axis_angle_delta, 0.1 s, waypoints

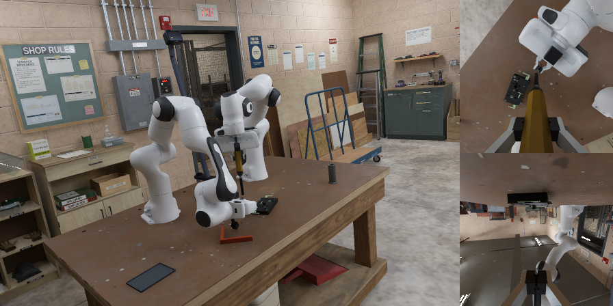R 479 -200 112, -23 97 -12, -97 -23 1, 3. L 474 -184 311, 0 0 -100, -67 -74 0, 28. Camera 1510 -1163 643, -73 66 -21, 69 72 -13

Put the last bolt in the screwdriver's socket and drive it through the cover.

right position: 0.0 0.2 0.2; rotation: -0.46 -0.89 0.08 0.6; gripper: 0.6
left position: 0.0 0.0 0.1; rotation: 0.83 -0.46 0.32 0.4; gripper: 0.0
